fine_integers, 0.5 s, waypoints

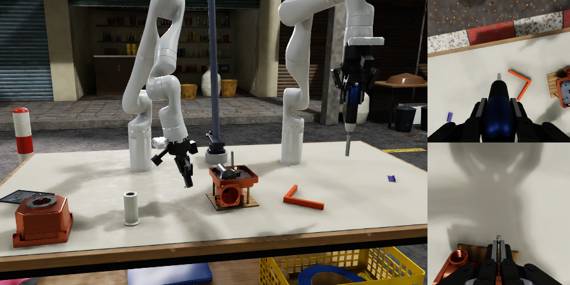R 433 -166 81, 0 23 -97, -97 -23 -5, 2. L 590 300 370, 2 0 -100, -17 -99 0, 32. Camera 1592 -265 513, -96 15 -25, 16 99 0
43297,-16649,8095,-23242,18211,2118,163,59038,29971,37018,-31272,2715,-257,3198

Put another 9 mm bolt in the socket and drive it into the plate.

42703,-17299,10231,-25822,10559,1984,0,59021,29930,37186,-31266,2713,-238,45
